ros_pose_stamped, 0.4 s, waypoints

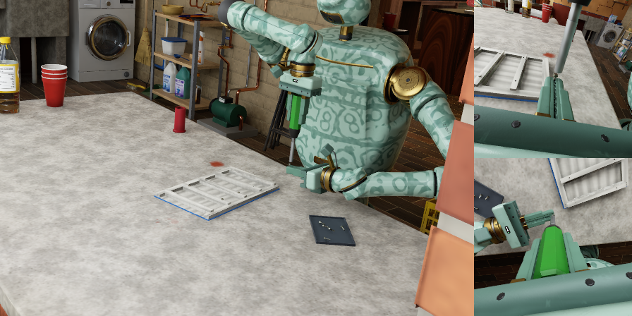R 398 62 986, -1 0 -100, -1 -100 0, 31. L 400 71 836, 1 -99 -14, -100 0 -1, 2. Base. Camera 1642 1023 1415, -69 -64 -34, -70 70 9
right_pose: {position: {x: 0.3979, y: 0.0624, z: 0.9862}, orientation: {x: -1.000, y: 0.004, z: 0.004, w: 0.001}}
right_gripper: {position: 0.0307}
left_pose: {position: {x: 0.3999, y: 0.0711, z: 0.8365}, orientation: {x: 0.534, y: -0.534, z: 0.466, w: 0.460}}
left_gripper: {position: 0.0016}
base: {forward: 0.0000, left: 0.0000, turn_left: 0.000}

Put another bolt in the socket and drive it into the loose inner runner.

right_pose: {position: {x: 0.3989, y: 0.0610, z: 0.9804}, orientation: {x: -1.000, y: 0.004, z: 0.004, w: 0.001}}
right_gripper: {position: 0.0207}
left_pose: {position: {x: 0.3997, y: 0.0712, z: 0.8367}, orientation: {x: 0.535, y: -0.534, z: 0.465, w: 0.460}}
left_gripper: {position: 0.0001}
base: {forward: 0.0001, left: 0.0000, turn_left: 0.000}
